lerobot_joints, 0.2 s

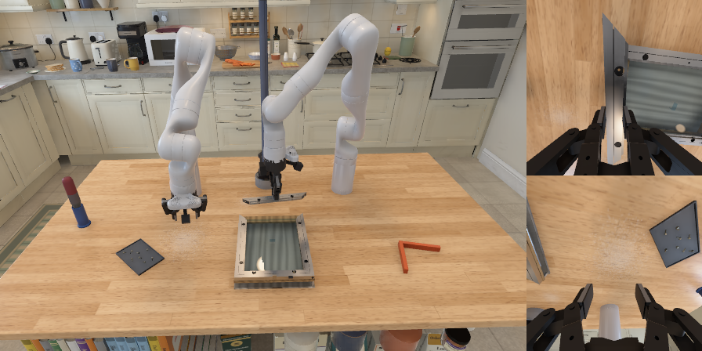R joints 34 34 32 101 -11 69 13, 403 -270 146, -32 -14 -94, 21 -97 7, 60. L joints 21 29 -45 112 28 50 1, 285 27 145, 1 1 -100, 99 11 2, 23. Camera 1246 -22 798, -86 1 -52, 2 100 -2
{"right_j1.pos": 34.4, "right_j2.pos": 33.6, "right_j3.pos": 32.1, "right_j4.pos": 101.5, "right_j5.pos": -11.2, "right_j6.pos": 69.1, "right_j7.pos": 13.3, "right_grip.pos": 70, "left_j1.pos": 21.4, "left_j2.pos": 29.4, "left_j3.pos": -45.5, "left_j4.pos": 112.2, "left_j5.pos": 28.4, "left_j6.pos": 50.3, "left_j7.pos": 1.2, "left_grip.pos": 27}

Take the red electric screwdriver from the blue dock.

{"right_j1.pos": 29.7, "right_j2.pos": 36.2, "right_j3.pos": 32.4, "right_j4.pos": 99.4, "right_j5.pos": -6.2, "right_j6.pos": 73.8, "right_j7.pos": 19.4, "right_grip.pos": 70, "left_j1.pos": 24.2, "left_j2.pos": 32.3, "left_j3.pos": -44.9, "left_j4.pos": 113.7, "left_j5.pos": 32.1, "left_j6.pos": 46.4, "left_j7.pos": 1.9, "left_grip.pos": 0}
